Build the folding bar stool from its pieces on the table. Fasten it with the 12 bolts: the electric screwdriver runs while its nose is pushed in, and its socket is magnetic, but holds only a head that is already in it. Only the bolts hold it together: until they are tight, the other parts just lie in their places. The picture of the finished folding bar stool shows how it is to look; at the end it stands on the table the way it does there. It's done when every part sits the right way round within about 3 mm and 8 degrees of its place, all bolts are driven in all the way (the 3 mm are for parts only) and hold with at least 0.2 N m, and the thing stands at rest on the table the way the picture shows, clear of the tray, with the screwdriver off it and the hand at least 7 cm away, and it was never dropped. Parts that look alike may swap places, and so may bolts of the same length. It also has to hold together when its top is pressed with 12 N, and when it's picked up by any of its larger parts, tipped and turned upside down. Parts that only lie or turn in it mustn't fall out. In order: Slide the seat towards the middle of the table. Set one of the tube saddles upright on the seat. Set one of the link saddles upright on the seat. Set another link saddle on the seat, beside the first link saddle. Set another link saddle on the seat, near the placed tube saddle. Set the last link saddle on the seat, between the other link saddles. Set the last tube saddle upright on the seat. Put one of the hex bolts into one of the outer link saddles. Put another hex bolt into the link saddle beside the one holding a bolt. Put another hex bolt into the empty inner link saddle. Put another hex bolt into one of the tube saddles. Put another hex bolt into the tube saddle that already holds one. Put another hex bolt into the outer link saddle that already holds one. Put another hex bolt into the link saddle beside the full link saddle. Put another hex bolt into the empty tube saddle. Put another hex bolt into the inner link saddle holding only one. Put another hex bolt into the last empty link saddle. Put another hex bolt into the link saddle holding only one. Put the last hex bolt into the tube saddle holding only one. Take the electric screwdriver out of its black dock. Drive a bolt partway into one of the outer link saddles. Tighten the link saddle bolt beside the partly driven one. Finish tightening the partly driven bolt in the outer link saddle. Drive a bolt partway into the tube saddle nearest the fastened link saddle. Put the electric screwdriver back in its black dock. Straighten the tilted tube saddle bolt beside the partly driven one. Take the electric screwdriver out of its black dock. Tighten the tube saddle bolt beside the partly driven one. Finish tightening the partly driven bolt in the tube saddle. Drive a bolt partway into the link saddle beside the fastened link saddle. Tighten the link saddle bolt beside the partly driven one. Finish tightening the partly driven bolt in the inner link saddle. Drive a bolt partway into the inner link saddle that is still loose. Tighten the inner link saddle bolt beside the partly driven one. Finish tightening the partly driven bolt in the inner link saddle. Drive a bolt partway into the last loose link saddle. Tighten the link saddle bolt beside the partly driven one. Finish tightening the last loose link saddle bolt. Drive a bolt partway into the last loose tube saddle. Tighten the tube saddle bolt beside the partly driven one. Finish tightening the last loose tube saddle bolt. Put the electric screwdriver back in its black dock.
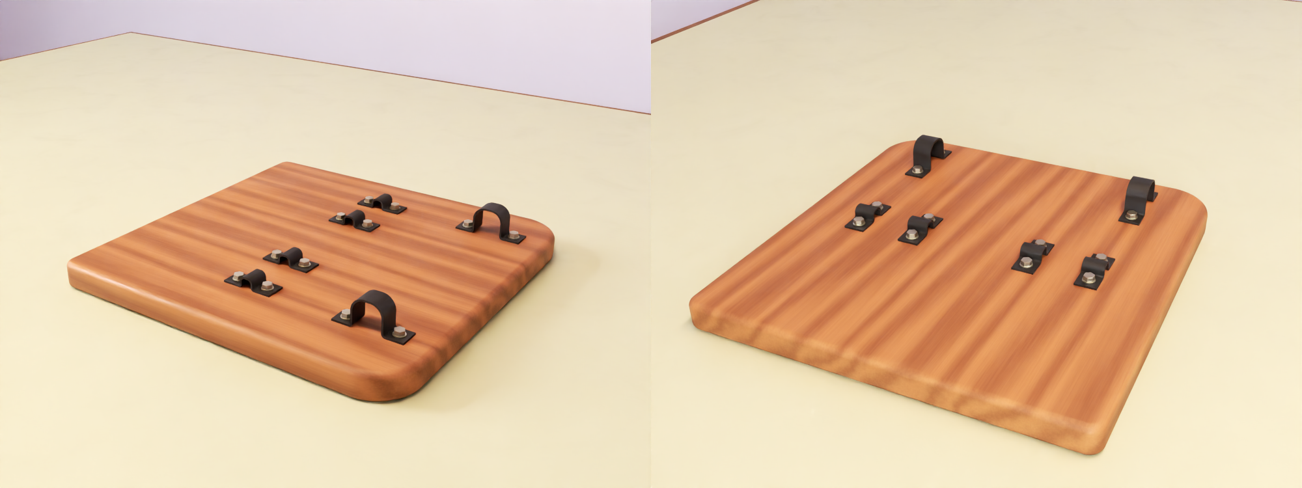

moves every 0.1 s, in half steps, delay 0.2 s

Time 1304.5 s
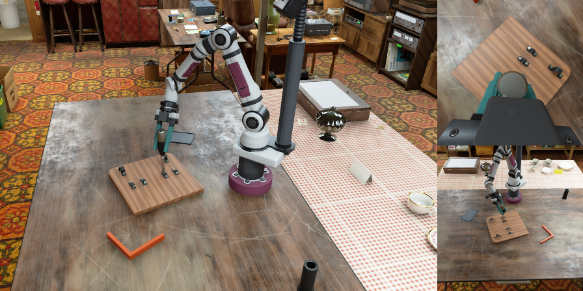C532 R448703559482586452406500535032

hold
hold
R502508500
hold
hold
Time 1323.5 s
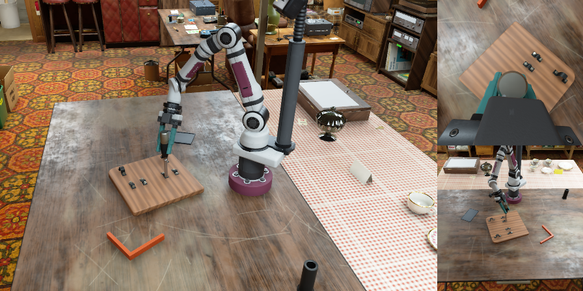C532 R452702554482586453406500535032

hold
R500502502
R500504502
R500506500
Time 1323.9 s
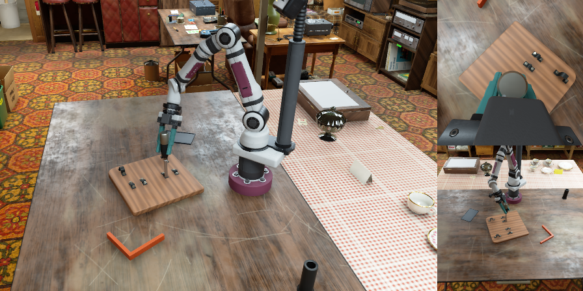C532 R452703554482586453406500535032

hold
hold
R502504502
hold
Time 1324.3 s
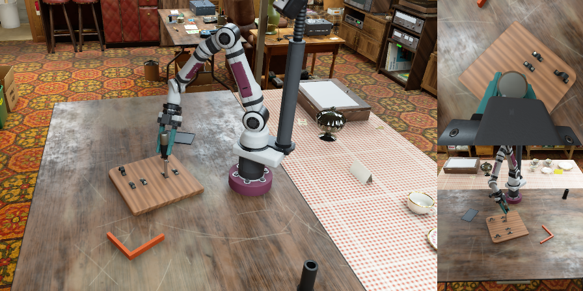C532 R452703554482586453406500535032

R500506500
R500506500
hold
hold
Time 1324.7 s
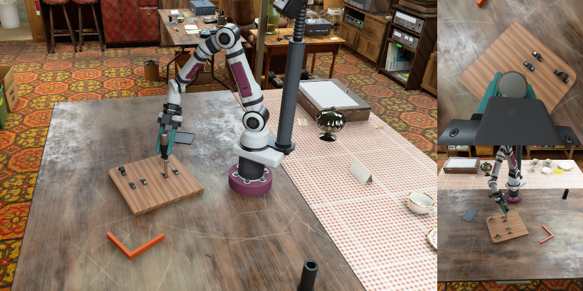C532 R452703554482586453406500535032

R500506500
hold
R500506502
hold
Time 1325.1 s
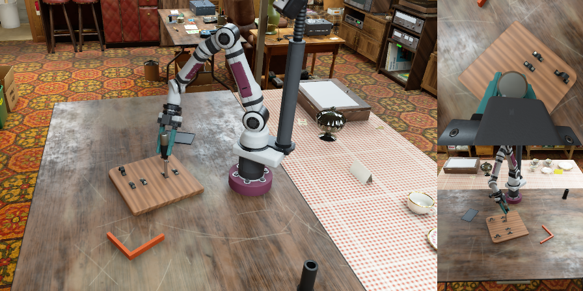C532 R452704554483586452406500535032

hold
hold
hold
hold
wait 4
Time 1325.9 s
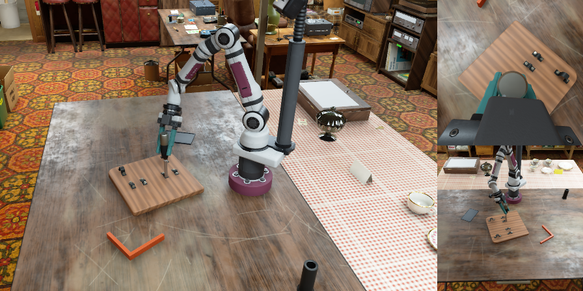C532 R452704554482586452407500535032

hold
hold
hold
hold
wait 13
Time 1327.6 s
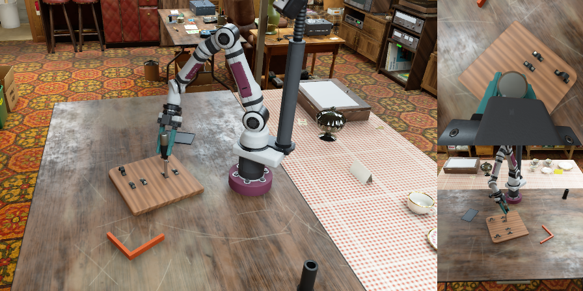C532 R452704554482586452407500535032

hold
hold
hold
hold
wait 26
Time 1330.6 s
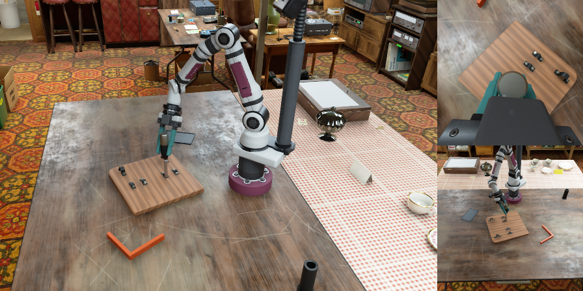C532 R452704554482586452407500536032

hold
hold
hold
hold
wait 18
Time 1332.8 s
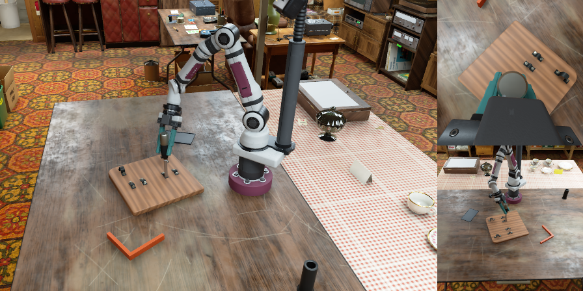C532 R452704554482586452407500536032

hold
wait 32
R500498500
R500488500
R494476501502500502500
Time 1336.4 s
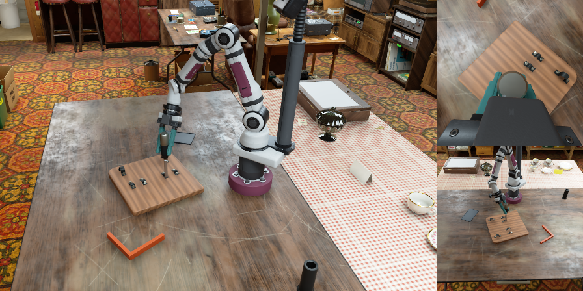C532 R452704554482586452407500536032

R482460500501500504500
R461454491503500507500
R437456478503500507500
R428470466
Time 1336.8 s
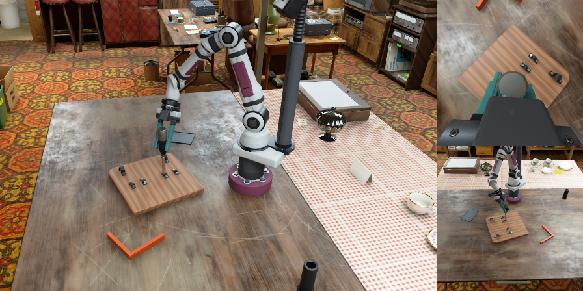C532 R449697554481586454407498535032

R434486457498500502500
R450502456497500497500
R469514463497500495500
R485516476
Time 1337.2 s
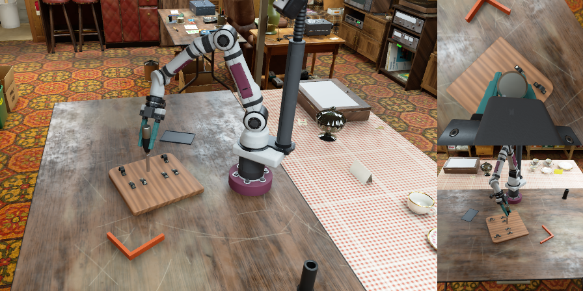C532 R435693546480587454406497535032

R496508491498502500500
hold
hold
hold
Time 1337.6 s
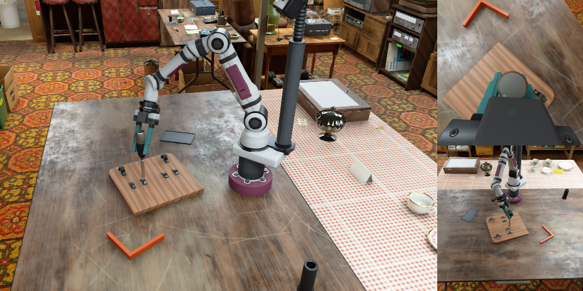C532 R432695542482586453406499535032

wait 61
R500504500
R502512500
R504516501
R502514500
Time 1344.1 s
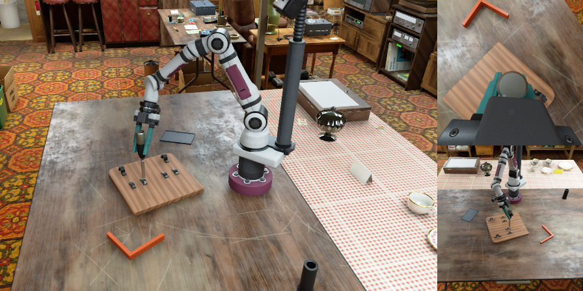C532 R433696542482586453406499535032

R502512500
R502510500
hold
hold
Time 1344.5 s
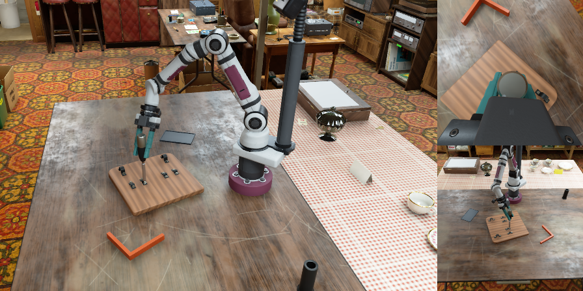C532 R433699542482586453406499535032

hold
hold
hold
hold
R500500500
hold
hold
R500498500
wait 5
R500504500
R502510500
R502508500
hold
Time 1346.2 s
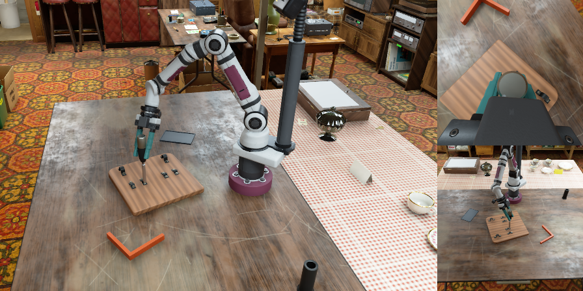C532 R433700542482586453407499535032

R500500500
hold
hold
hold
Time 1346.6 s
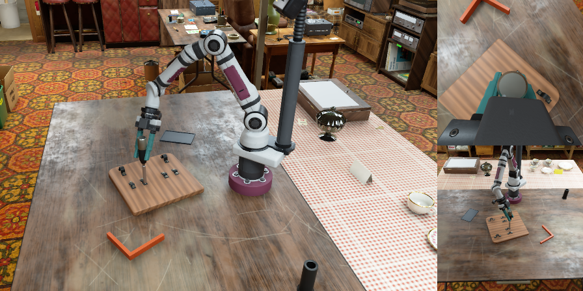C532 R433702542482586453407499535032

hold
hold
hold
R498500500
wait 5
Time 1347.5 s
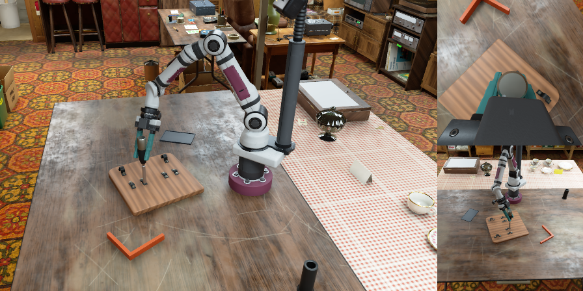C532 R433702542482586453407499535032

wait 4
R500506500
R500512500
R500510500
R500506500500500498500
R500506500
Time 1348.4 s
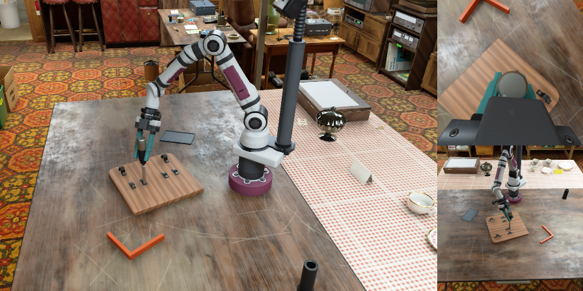C532 R433702542481586453406499535032

hold
hold
hold
hold
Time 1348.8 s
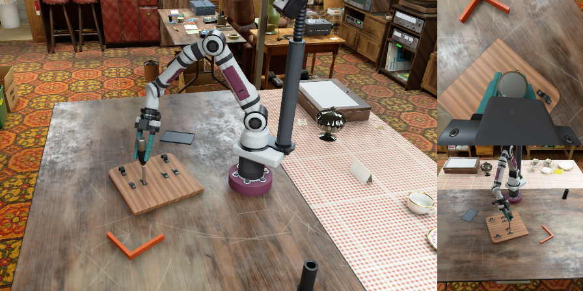C532 R433703542482586453406500535032

hold
hold
hold
hold
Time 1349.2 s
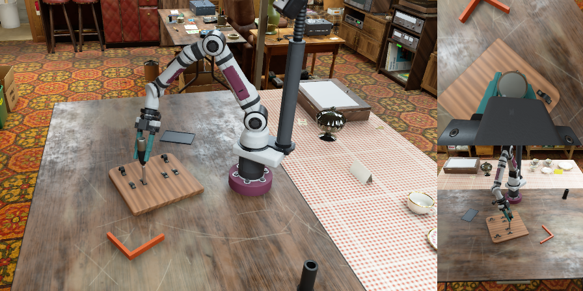C532 R433703542482586453406500535032

hold
hold
hold
hold
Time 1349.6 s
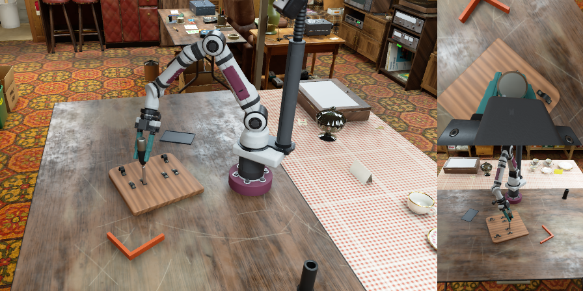C532 R433703542482586453406500535032

hold
hold
hold
hold
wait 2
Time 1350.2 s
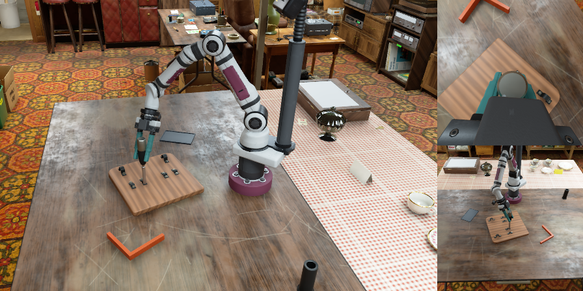C532 R433703542482586453406500535032

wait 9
R500498500
R500488500
R497476505
R491460514
